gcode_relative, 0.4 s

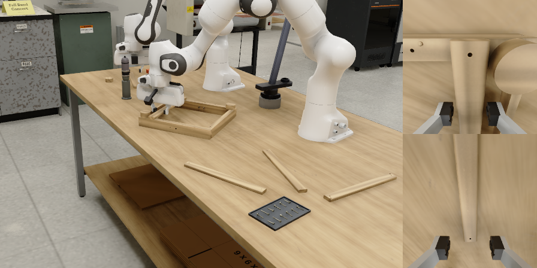R 414 -596 76, 0 0 -100, -95 32 0, 46. L 540 -41 54, 1 0 -100, 57 -82 0, 38. Camera 1286 1488 658, -49 -79 -38, -86 52 3

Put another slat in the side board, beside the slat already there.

T1 G91 G1 X0.5 Y0.3 Z-30.7 A0.0 B0.0 C1.8 S46.0
T2 G91 G1 X-0.5 Y8.7 Z27.2 A0.0 B0.0 C1.0 S46.0
